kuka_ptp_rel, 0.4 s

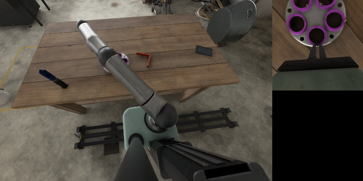R joints -42 71 -31 34 19 99 151, 598 332 52, -22 -30 -93, -81 59 0, 10. Torso joints 403. Base. Camera -9 142 631, 40 -5 -91, -13 -99 0

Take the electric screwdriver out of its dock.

PTP_REL {A1 -0.95, A2 -5.27, A3 -0.16, A4 5.09, A5 0.00, A6 -2.75, A7 -1.15}
